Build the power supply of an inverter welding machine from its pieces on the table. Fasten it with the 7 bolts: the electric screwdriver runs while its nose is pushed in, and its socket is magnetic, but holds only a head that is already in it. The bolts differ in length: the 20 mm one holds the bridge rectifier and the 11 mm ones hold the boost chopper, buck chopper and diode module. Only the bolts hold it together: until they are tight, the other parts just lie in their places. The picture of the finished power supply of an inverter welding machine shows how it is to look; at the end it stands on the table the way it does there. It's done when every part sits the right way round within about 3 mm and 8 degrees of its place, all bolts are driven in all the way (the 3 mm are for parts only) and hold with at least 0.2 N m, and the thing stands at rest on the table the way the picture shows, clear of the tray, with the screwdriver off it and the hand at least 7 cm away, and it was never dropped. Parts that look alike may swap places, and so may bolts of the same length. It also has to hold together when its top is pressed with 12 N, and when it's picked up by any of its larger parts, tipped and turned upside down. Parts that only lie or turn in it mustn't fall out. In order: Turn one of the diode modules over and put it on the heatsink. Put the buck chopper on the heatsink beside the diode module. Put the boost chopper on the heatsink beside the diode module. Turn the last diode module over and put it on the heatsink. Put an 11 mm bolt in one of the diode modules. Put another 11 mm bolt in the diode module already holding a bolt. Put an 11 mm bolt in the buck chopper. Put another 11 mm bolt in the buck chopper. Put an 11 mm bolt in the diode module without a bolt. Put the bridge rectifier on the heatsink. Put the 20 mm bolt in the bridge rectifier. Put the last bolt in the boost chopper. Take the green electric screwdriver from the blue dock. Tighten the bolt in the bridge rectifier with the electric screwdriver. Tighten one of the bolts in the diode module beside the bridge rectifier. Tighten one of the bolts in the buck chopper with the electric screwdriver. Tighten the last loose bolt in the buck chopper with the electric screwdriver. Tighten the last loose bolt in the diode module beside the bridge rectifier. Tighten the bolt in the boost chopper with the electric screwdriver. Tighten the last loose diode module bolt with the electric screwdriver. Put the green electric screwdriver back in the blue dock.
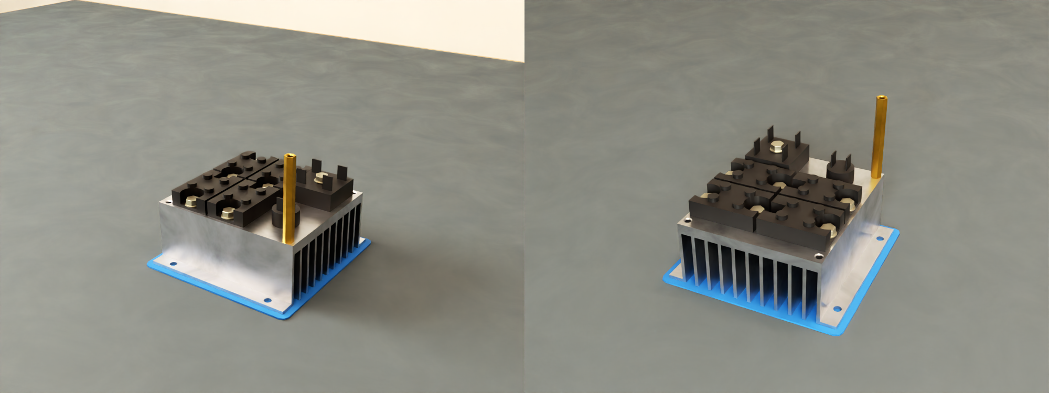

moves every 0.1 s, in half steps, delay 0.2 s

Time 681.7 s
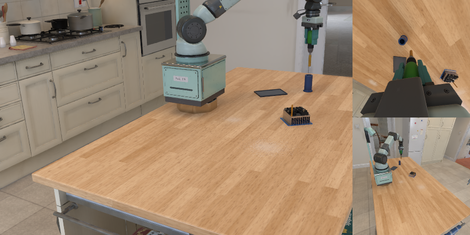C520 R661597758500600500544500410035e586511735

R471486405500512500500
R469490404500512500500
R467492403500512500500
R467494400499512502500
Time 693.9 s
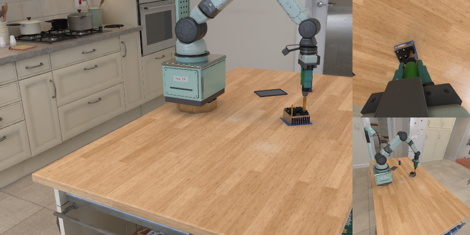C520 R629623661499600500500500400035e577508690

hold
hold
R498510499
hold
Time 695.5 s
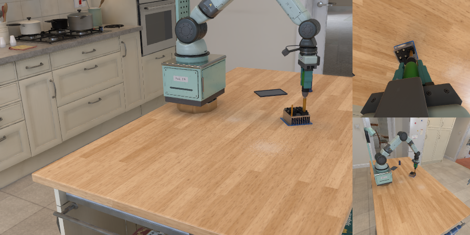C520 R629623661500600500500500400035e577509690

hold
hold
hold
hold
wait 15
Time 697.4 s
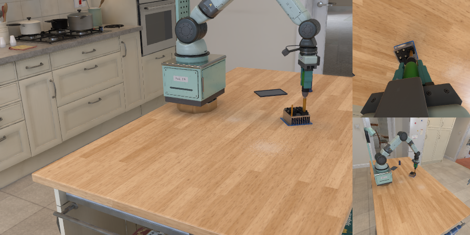C520 R629623661500600500500500400035e577509690

hold
hold
hold
hold
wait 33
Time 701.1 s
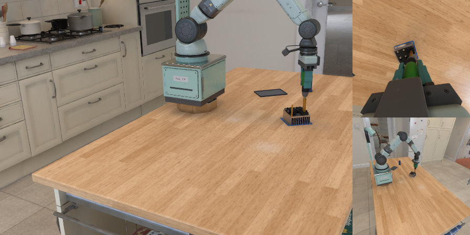C520 R629623661500600500500500400035e577509690

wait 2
R499504502
R499494502
R498486499
R498480499
R501474503
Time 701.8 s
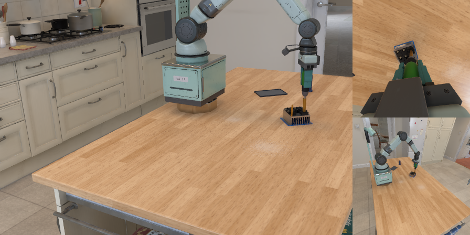C520 R629622661500600500500500400035e577508690

R504480512
R507490522
R512494528
R512498528
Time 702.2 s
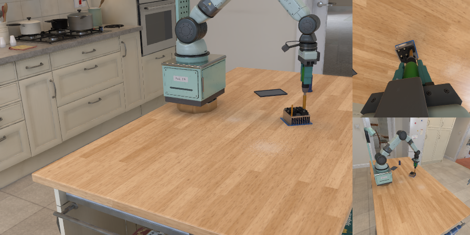C520 R629619663500600500500500400035e576506692

R509500526
R506504516
R503510507
R500514500
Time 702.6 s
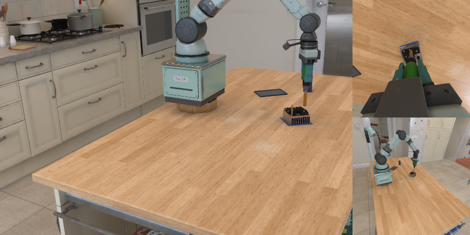C520 R631619668500600500500500400035e577506695

R500516500
R500514500
R500508500
R500502500
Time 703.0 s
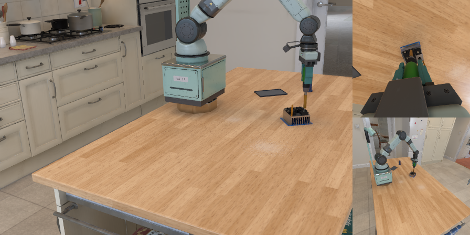C520 R632621668500600500500500400035e578507694

R500502500
R500502500
R500504500
R500508500
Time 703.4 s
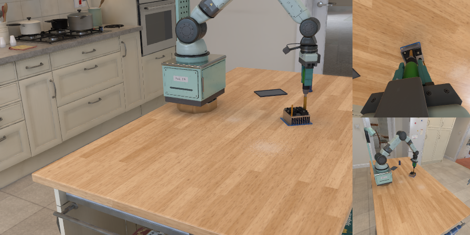C520 R632623668500600500500500400035e578508694

R499510502
R499512502
R499512502
R500512500
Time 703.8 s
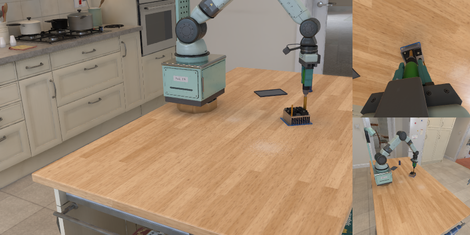C520 R632623669500600500500500400035e579508694

hold
hold
hold
hold
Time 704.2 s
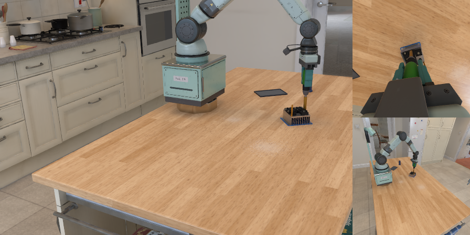C520 R632624669500600500500500400035e579509694

hold
hold
hold
R499508502
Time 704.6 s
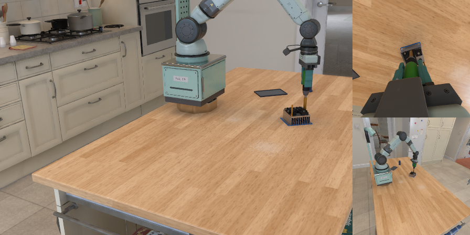C520 R632624669500600500500500400035e579509694

R499510502
R500510500
R498510499
hold
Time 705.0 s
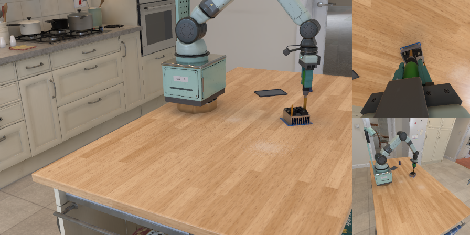C520 R632625669500600500500500400035e579509694

R499510502
hold
hold
hold
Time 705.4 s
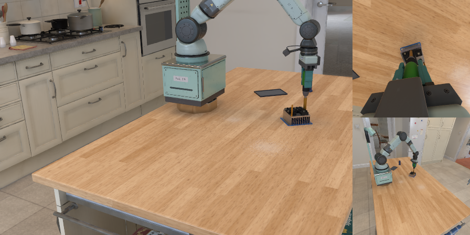C520 R632625669500600500500500400035e579509694

R500510500
hold
hold
hold
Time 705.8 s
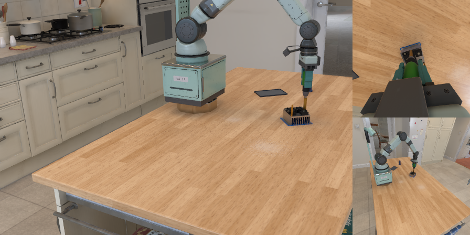C520 R632625669500600500500500400035e580509694

R499510502
hold
hold
hold
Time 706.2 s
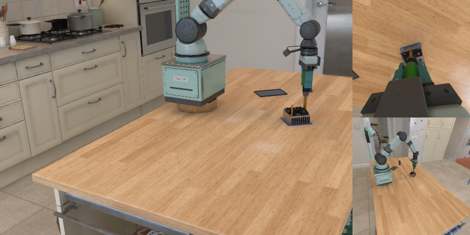C520 R632626669500600500500500400035e580509694

hold
hold
hold
hold
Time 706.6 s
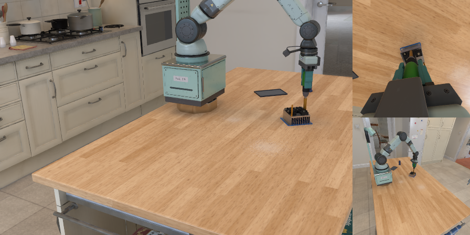C520 R632626669500600500500500400035e580509694

hold
hold
hold
hold
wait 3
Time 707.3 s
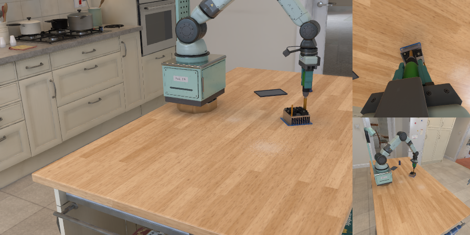C520 R632626669500600500500500400035e580509694

hold
hold
hold
hold
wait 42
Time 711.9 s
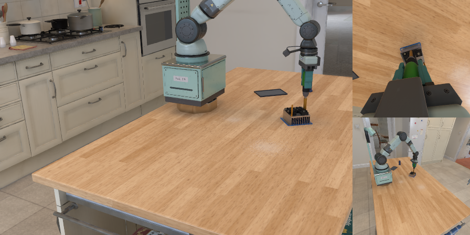C520 R632626669500600500500500400035e580509694

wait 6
R500506500
R500498500
R499488502
R499482502
R499476502
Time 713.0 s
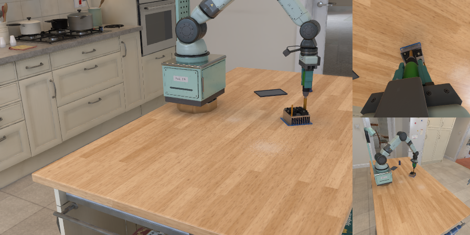C520 R632625669500600500500500400035e579509694

R500478507
R499486516
R496494524
R495498525
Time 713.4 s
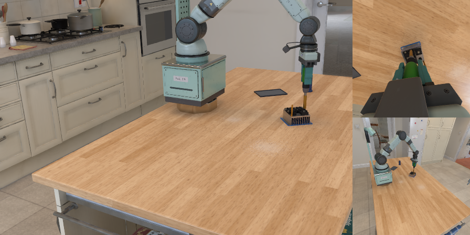C520 R632621669500600500500500400035e578507695

R496500524
R496502519
R500504510
R501506503
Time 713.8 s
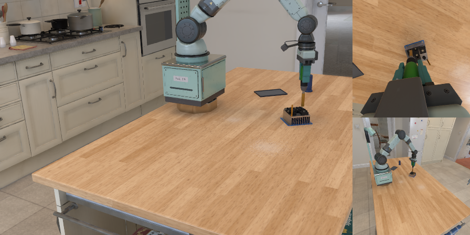C520 R631621675500600500500500400035e577505698

R500506500
R500504500
R501504498
hold
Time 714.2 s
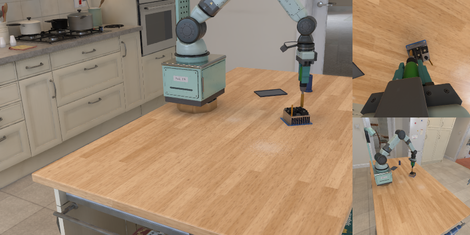C520 R631622676500600500500500400035e578506698

hold
R500500500
hold
hold
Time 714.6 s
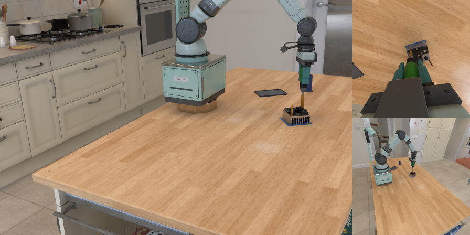C520 R631623676500600500500500400035e578506698

R501500498
hold
R501502498
R500504500
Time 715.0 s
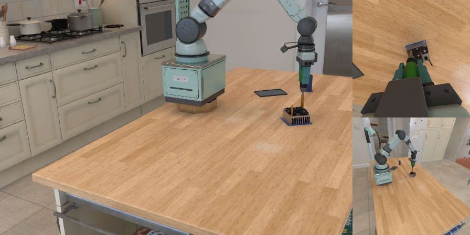C520 R631623675500600500500500400035e578506698

R500508500
R500512500
R500512500
R498512499
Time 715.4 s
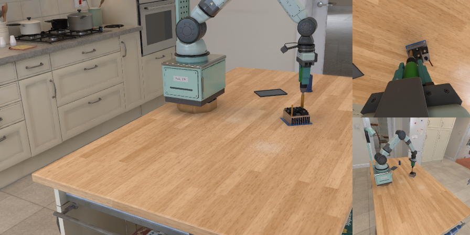C520 R631624675500600500500500400035e579507697

hold
hold
hold
hold
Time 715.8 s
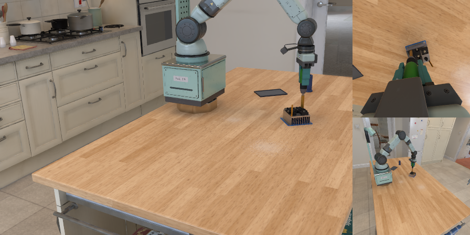C520 R631624675500600500500500400035e579507697

hold
hold
hold
hold
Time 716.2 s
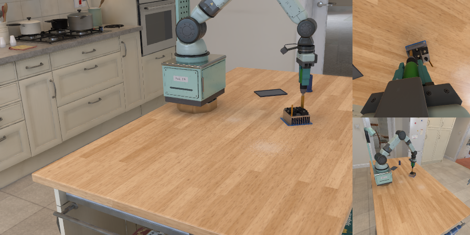C520 R631624675500600500500500400035e579507697

hold
hold
R499510502
R499512502
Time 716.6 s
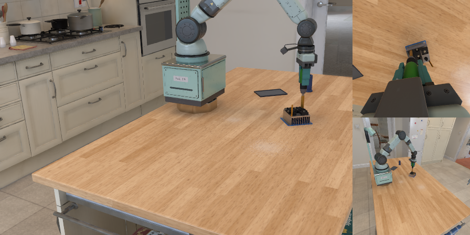C520 R631624675500600500500500400035e579507697

hold
hold
hold
hold
